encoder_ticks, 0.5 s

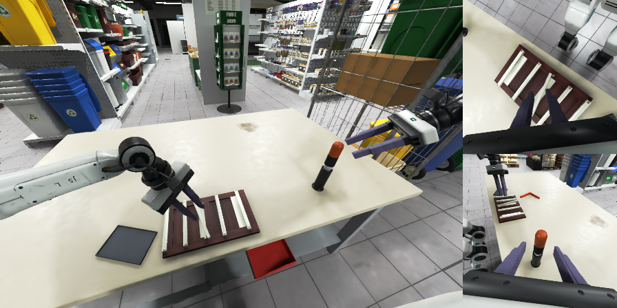R joints 66 83 -57 54 -48 92 -84, 456 -548 224, 40 64 -65, 85 -53 0, 70. L joints 83 28 -89 98 -88 70 -68, 448 7 92, -2 -35 -94, -70 67 -23, 30. Torso joints 313. Base. Head -16 38. Camera 153 -24 535, 76 -22 -61, -28 -96 0
2800,2992,1401,2663,1497,3099,1087,70,2994,2368,1037,3160,1049,2849,1279,30,313,0,0,2048,1866,2480

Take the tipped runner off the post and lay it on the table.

2799,2992,1401,2663,1497,3099,1086,70,3032,2256,985,3119,1013,2937,1152,30,313,0,0,2048,1867,2480
